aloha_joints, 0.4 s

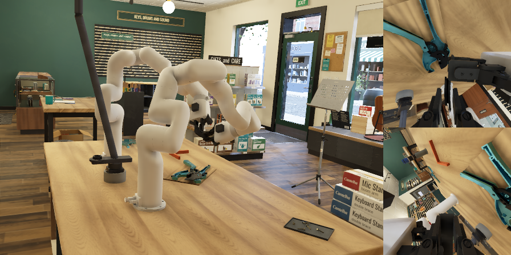R joints -140 -29 149 106 72 97 -18, 466 -9 952, -47 80 -38, -27 -54 -80, 21. L joints 46 2 -20 120 42 65 -147, 422 14 992, -26 -54 -80, 52 -78 35, 19. Camera -349 -1552 1293, 42 89 -17, 91 -41 6
[0.802, 0.028, -0.353, 2.098, 0.729, 1.143, -2.560, 0.22, -2.446, -0.511, 2.593, 1.847, 1.265, 1.699, -0.320, 0.24]

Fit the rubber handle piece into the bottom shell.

[0.807, 0.030, -0.347, 2.111, 0.738, 1.121, -2.556, 0.08, -2.445, -0.510, 2.593, 1.847, 1.265, 1.699, -0.320, 0.13]
